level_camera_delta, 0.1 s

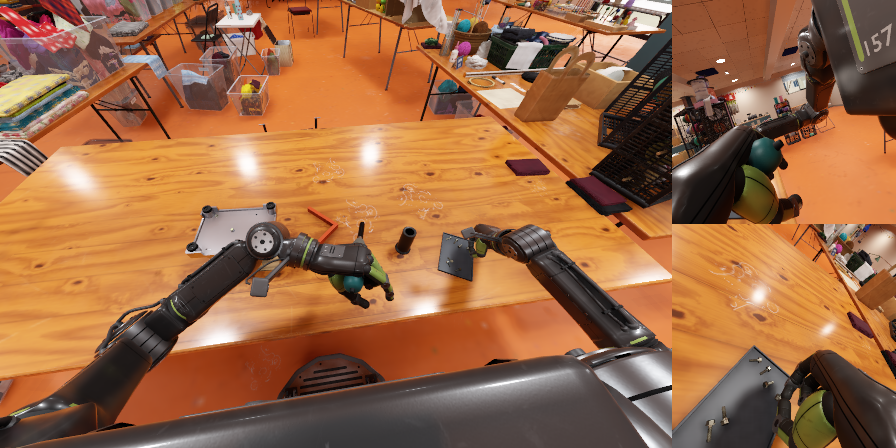R 408 586 357, 0 100 -1, 28 1 96, 0, tips 18 40 105, 19 53 107, 7 45 62, -10 43 56, -22 42 51. L 72 406 145, 58 72 -39, -79 61 -6, 20, tips 15 -22 124, 15 -71 125, 6 -44 74, -9 -37 71, -22 -33 68. Base. Head -8 52. Camera 611, 0 79 62, 100 0 0

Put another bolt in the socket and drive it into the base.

R497465500499499501500t501510495i502491494r500500500l500500500 L500499500501500500499t500500500i500500500m500500498r499494489l501492483 B500500500
